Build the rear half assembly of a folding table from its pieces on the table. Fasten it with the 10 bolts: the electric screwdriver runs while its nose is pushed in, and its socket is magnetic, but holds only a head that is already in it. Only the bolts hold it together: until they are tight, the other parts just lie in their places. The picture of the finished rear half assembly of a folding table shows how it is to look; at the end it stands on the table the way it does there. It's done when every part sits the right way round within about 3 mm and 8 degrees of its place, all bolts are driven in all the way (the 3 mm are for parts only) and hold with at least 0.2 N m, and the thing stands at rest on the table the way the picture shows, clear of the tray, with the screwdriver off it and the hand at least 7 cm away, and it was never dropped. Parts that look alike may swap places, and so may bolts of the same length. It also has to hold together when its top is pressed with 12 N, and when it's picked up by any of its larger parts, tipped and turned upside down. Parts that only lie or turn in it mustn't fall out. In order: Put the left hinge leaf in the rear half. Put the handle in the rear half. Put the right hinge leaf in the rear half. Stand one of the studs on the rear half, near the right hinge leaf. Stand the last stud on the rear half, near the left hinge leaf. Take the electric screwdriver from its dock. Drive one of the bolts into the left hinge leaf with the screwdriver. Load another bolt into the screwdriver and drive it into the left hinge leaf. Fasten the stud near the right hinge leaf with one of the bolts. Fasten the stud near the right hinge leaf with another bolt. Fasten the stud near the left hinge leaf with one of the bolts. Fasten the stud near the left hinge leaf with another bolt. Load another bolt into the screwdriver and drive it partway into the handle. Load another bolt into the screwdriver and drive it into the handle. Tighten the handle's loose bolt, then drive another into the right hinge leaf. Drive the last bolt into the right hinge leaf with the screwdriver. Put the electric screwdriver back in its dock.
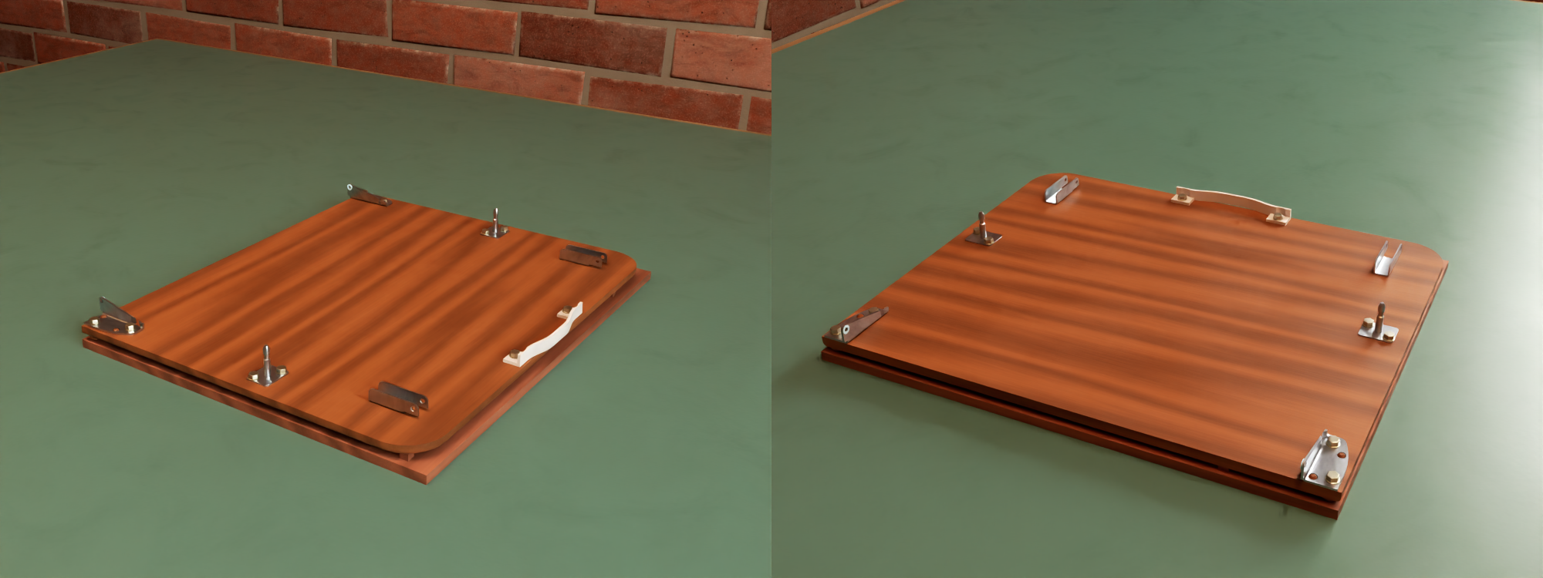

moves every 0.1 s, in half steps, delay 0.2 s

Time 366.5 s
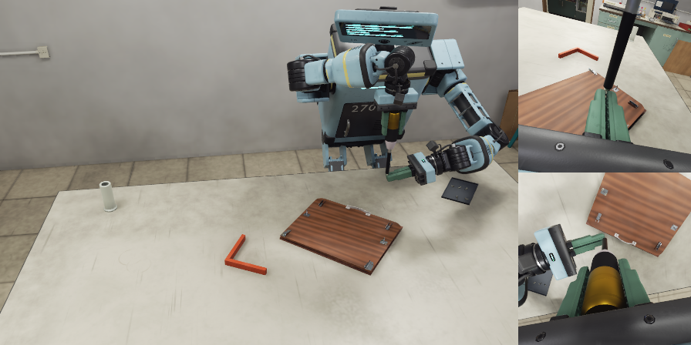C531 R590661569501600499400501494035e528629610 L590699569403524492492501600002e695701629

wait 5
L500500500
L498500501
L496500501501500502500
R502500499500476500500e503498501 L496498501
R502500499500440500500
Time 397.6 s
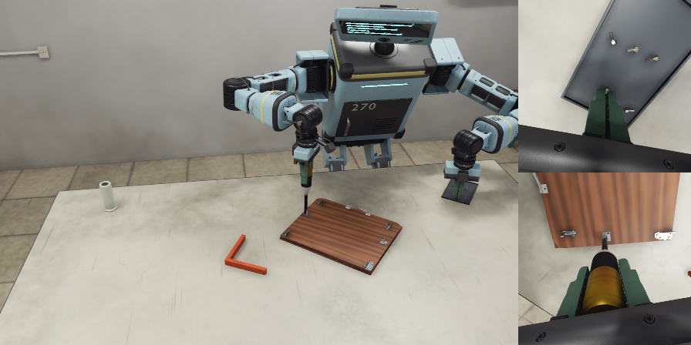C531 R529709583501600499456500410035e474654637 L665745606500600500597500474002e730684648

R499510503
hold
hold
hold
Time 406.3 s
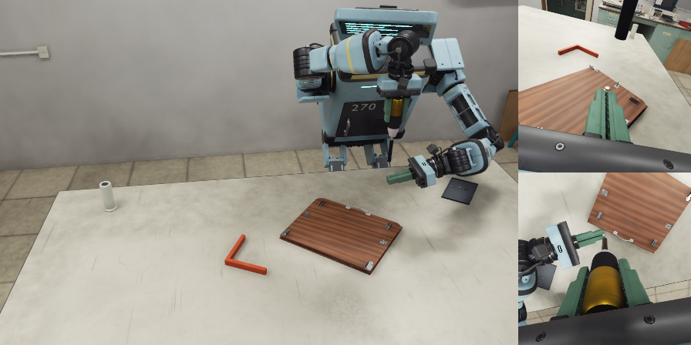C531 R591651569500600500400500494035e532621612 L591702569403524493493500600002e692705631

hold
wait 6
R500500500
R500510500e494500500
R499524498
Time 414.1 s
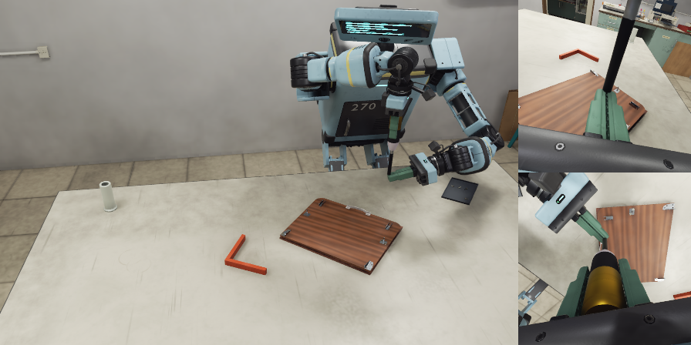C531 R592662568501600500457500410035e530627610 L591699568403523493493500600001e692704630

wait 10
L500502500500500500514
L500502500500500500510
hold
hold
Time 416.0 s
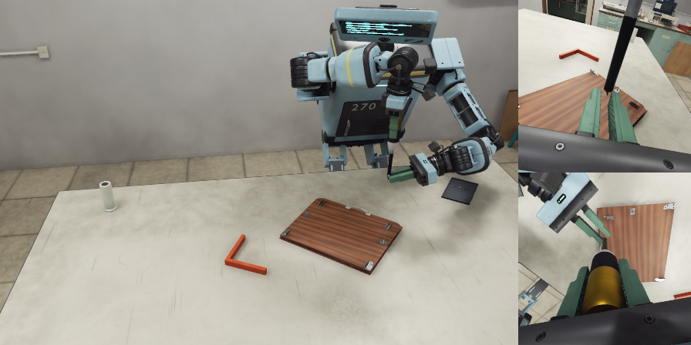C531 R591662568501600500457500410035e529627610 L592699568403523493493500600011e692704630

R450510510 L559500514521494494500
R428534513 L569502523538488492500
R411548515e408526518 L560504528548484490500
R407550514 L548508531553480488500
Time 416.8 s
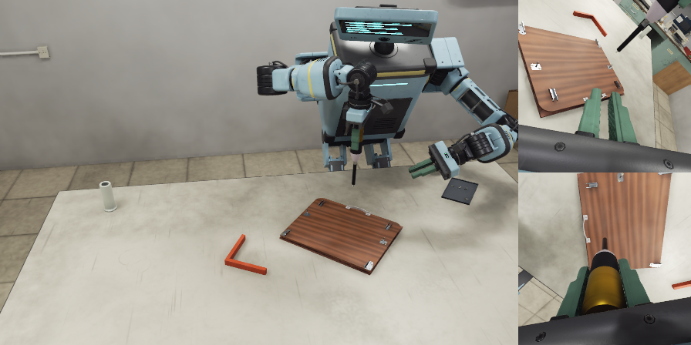C531 R561675574501600500457500410035e499636618 L613701577409541490469450581011e714695638

R408548518 L544508530554470490500
R412552517 L541502529551470489500
R424558514501500502500 L541506529551468489500
R440558510e460524535 L545508528551464489500
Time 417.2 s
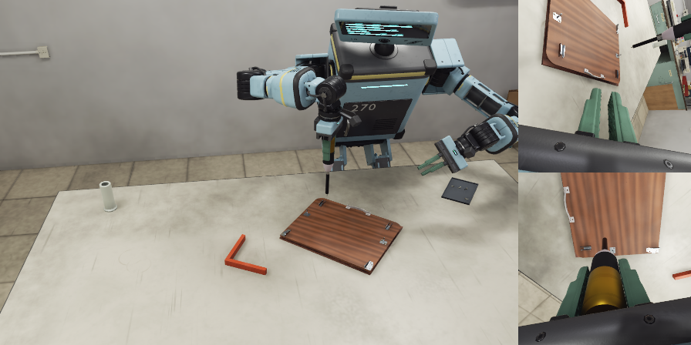C531 R539688578501600500456501410035e483644628 L623703584416554489447426541011e723689642

R467550504 L546508525550464490500
R490538502 L545508523548462490500
R499526503 L545514528547460488500
R500502500 L547504527543460490500
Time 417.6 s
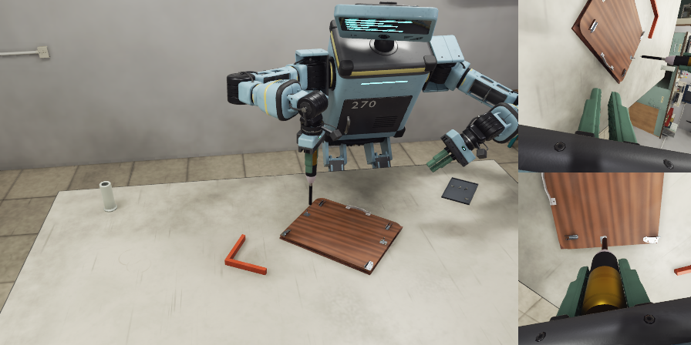C531 R532698579501600501456501410035e478649633 L632705589423563488436423501011e730682648

L546506530543458490500
L544508530543456490503
L543506528541454491500
L544506530539454491496
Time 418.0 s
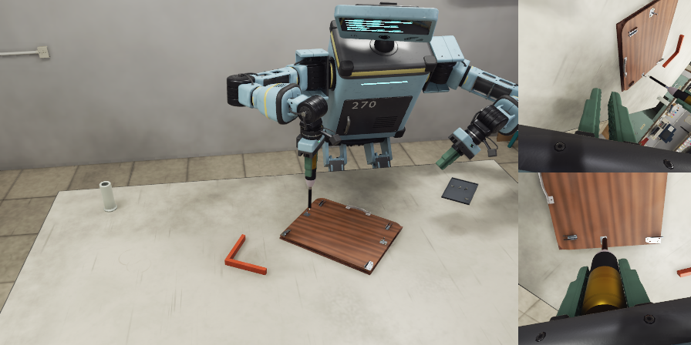C531 R532699579501600500456501410035e478649633 L642706595433573487438435457014e736676654

L545508528537452490500
L547508527535452491500
L547508527535450491500
L545508528532448490500
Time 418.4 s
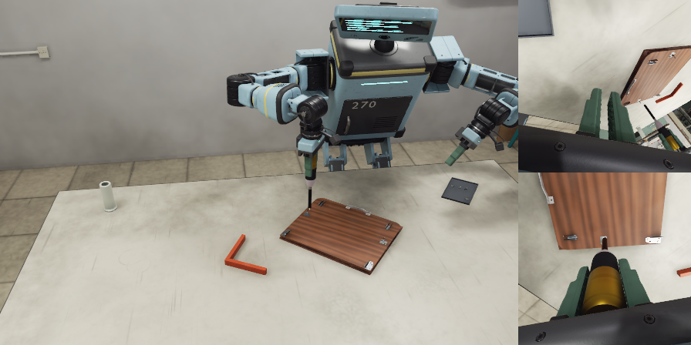C531 R532699579501600500456501410035e478649633 L653708602444582486460459418010e741672660

L545506528531448490500
L545506528531446490500
L545508528529446491500
L545512528526446490500
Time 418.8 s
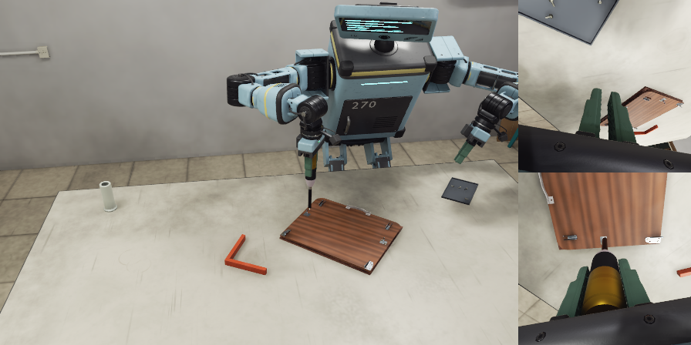C531 R532699579501600500456501410035e478649633 L662709608455588486490479403010e744668667

L544520530524444491500
L542534531521446492500
L538562526516452492500
L528582517512462493500
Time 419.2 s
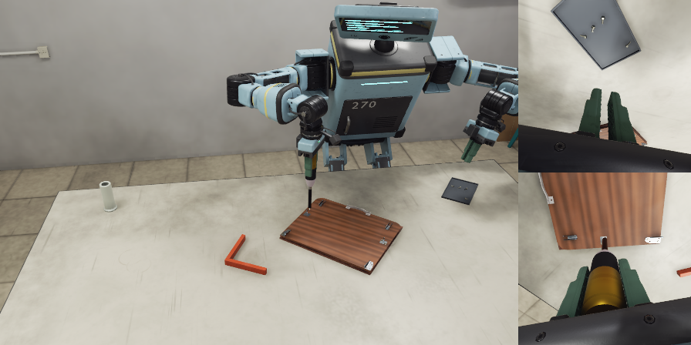C531 R532699579501600500456501410035e478649633 L672714614467593486530496405010e747666674

L514588509507480497500
L505582502502494499500
L502562499e500516494
Re500498500 L500540500
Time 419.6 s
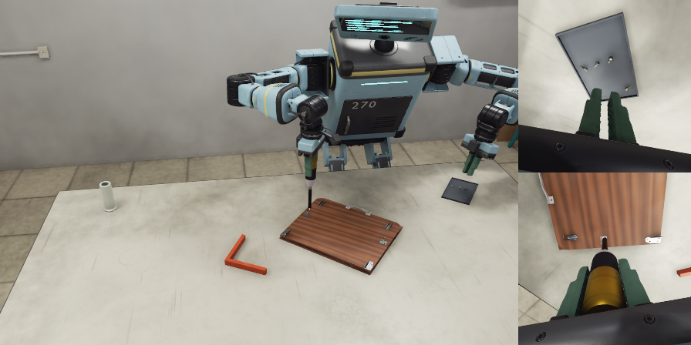C531 R532699579501600500456501410035e478649633 L675734616472595486547501412010e747671676

L501516497
L500504500
hold
hold
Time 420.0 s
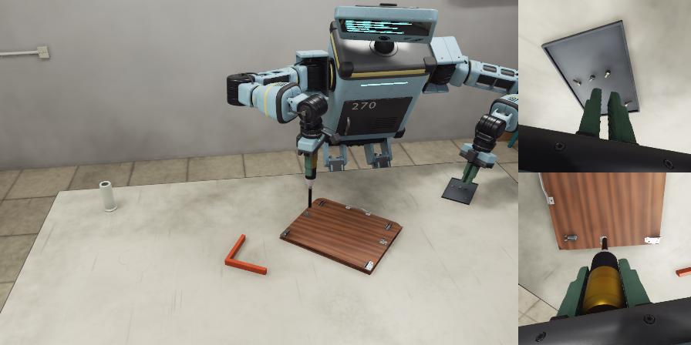C531 R532699579501600500456501410035e478649633 L676738616472595486547500412010e747671675

hold
hold
hold
hold
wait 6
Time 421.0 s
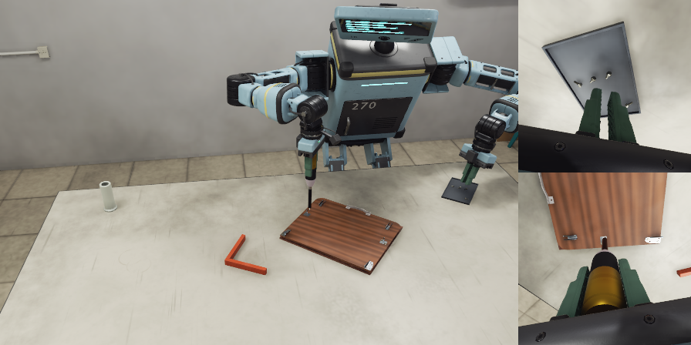C531 R532699579501600500456501410035e478649633 L675738616472595486547500412010e747671675

hold
hold
hold
hold
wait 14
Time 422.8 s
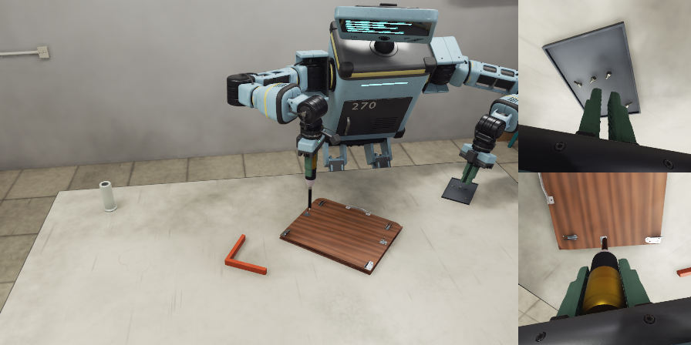C531 R532699579501600500456501410035e478649633 L675738616472595486547500412010e747671675

hold
hold
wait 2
R498506501 L502502499500506496500
R494516502 L506502500500516489500
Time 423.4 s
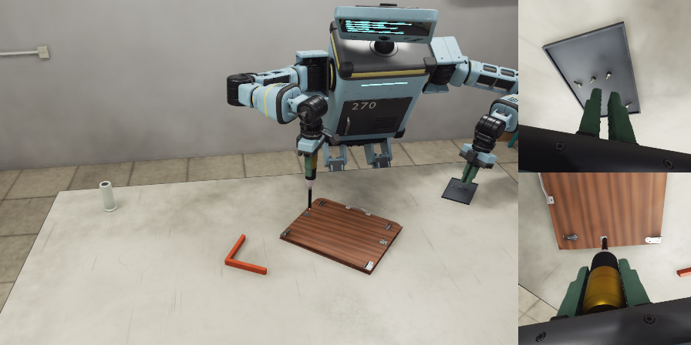C531 R532699579501600500456501410035e478649633 L676738616473595486546500411010e747671675

R494522502 L510506503502528482500
R496524501 L514508503503538475500
R498516501 L515510505504542473500
L515510505507544474500
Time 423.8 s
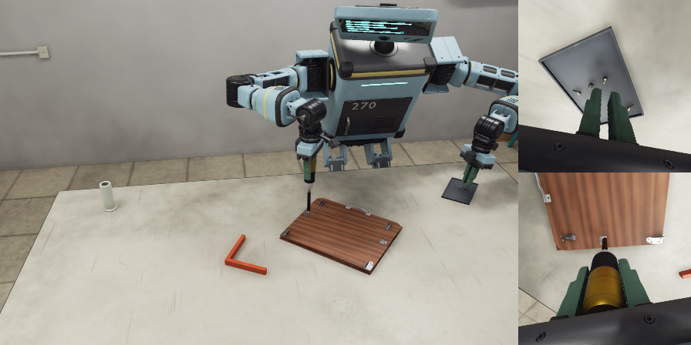C531 R531704579501600500456501410035e477651633 L678739617485599492524496403010e745673671

L515510505507538478500
L512508504506530483500
L508510503505518490500
L503514501502508495500
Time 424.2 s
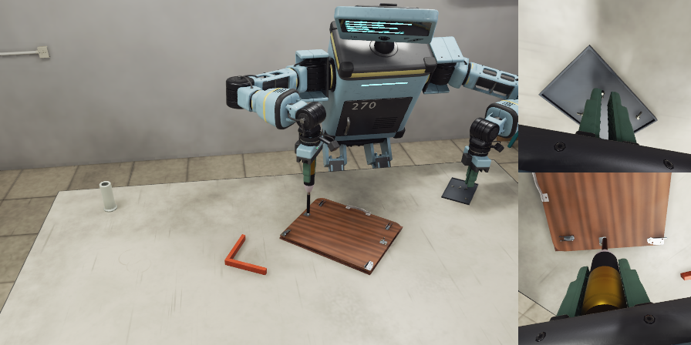C531 R531704579501600500456501410035e477651634 L680741618497600499499499400010e742674665

L500516500501504497500
L500514500
L500512500
L500510500500498500490
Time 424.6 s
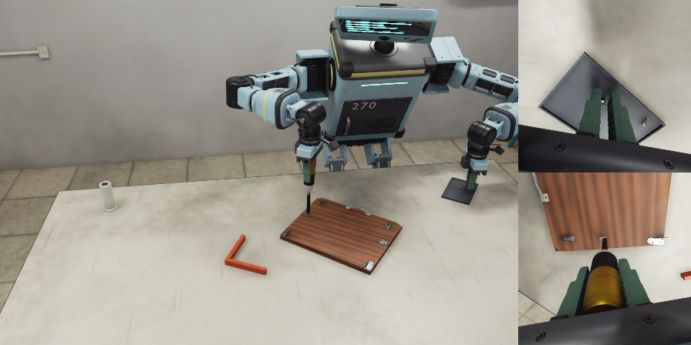C531 R531704579501600500456501410035e477651634 L681744618500600500495500400010e741676663

L500506500
hold
hold
hold
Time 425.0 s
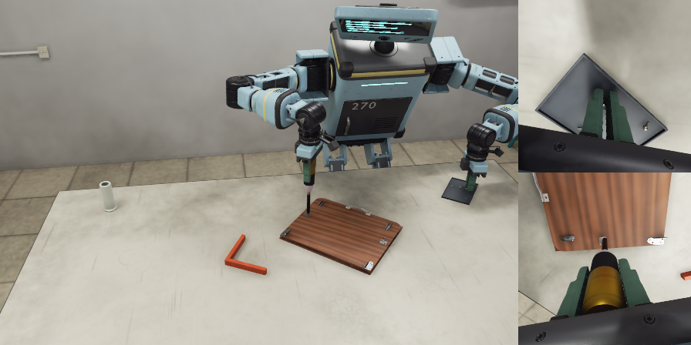C531 R531704579501600500456501410035e477651634 L681745618500600500496500400006e741676663

L504500505500496500500
L511498511500490500500
L514496514500482500500
L513496517500478500500
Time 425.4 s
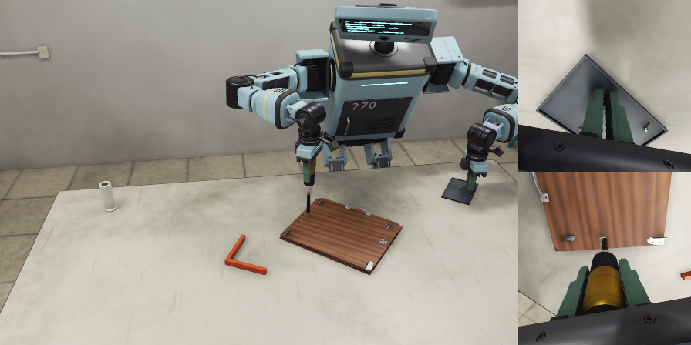C531 R531704579501600500456501410035e477651634 L682745619500600500499500400006e742676665

L509500514500482500500
L505504509500490500515
L501504504500496500505
L501502502500498500500
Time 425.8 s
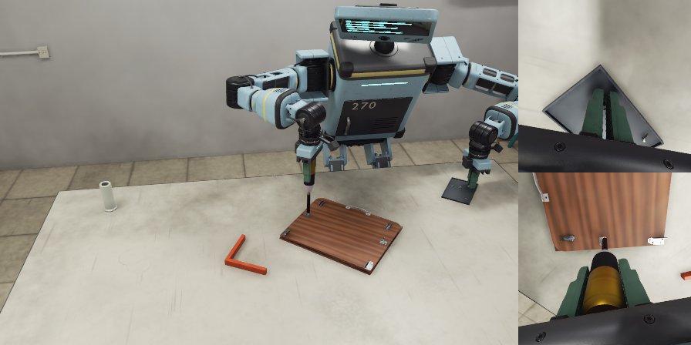C531 R531704579501600500456501410035e477651634 L684745621500600500512500401007e744675668

hold
hold
L500486500500496500500
L497472499500490500500
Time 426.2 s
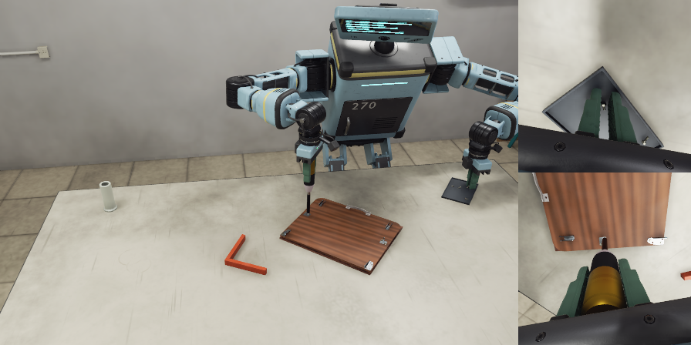C531 R531704579501600500456501410035e477651634 L684745622500600500513500401011e744675668

L488470496500474500503
L476480494500458500500
L476488494500464500496e490528485
L486492497500478500500e488558502
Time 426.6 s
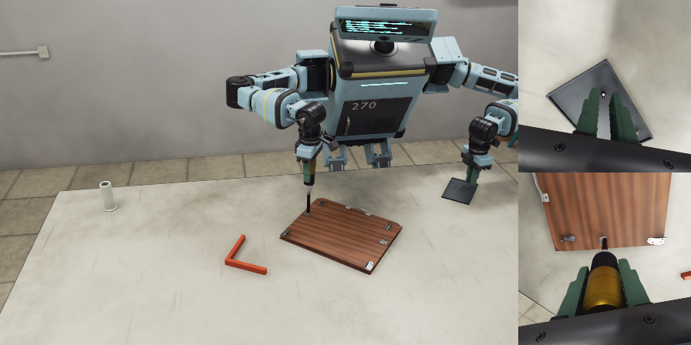C531 R531704579501600500456501410035e477651634 L681740621500600500531500405014e743675666

L493494498500488500500e482580513
Re501492502 L495494498500490500500e473590519
L498498501500490500500e473576519
hold
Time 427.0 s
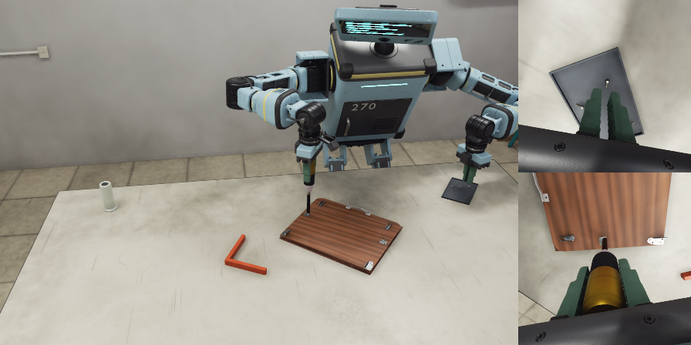C531 R531704579501600501456501410035e477651634 L679738620500600500543500410010e739691668

L502500499500498500500
L502500499
hold
hold
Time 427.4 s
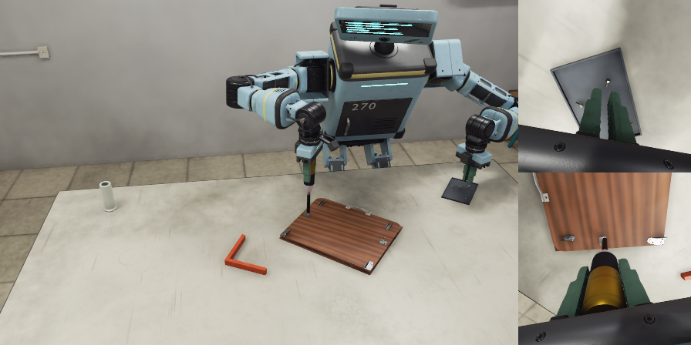C531 R531704579501600500456501410035e477651634 L679738620500600500546501411010e737695670

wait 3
R500500500
R500502500
R500502500
R501502502
